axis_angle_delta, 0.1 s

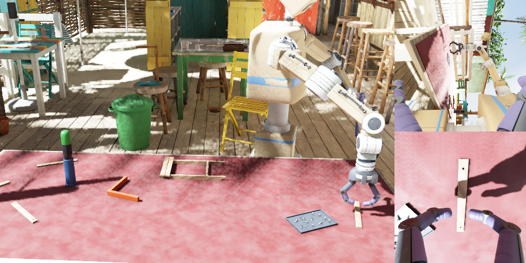R 366 -556 39, 0 -1 -100, 100 1 0, 26, tips 0 -22 130, 0 21 130. L 377 82 156, 0 -100 0, 0 0 100, 126, tips 0 101 126, 0 -102 128. Base. Camera 213 -1944 828, -28 88 -37, 95 30 0

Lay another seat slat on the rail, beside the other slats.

right position: 0.2 0.1 -1.7; rotation: 0.16 0.22 0.96 0.3; gripper: 2.6; index: 0.0 0.0 0.0
left position: 0.0 0.0 0.0; rotation: -1.00 0.03 0.02 0.1; thumb: 0.0 0.0 0.0; index: 0.0 0.0 0.0
base: 0.0 0.0 0.0
